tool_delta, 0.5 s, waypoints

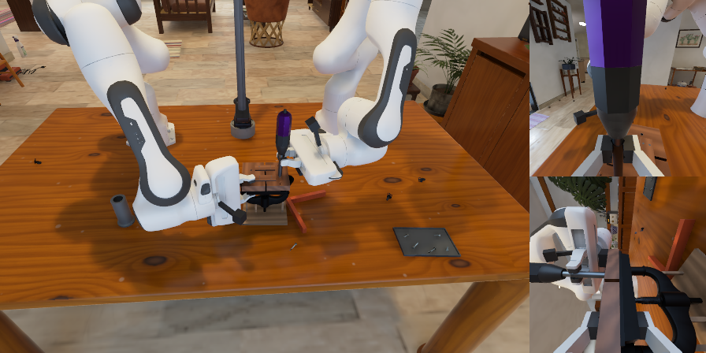R -32 536 621, 91 0 41, 0 100 -1, 34. L 53 462 645, -96 -4 -28, -27 -2 96, 11. Camera 669, 1 63 78, 100 -1 0

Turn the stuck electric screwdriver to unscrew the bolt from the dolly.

R500501501500500501466 L499504499538500502489
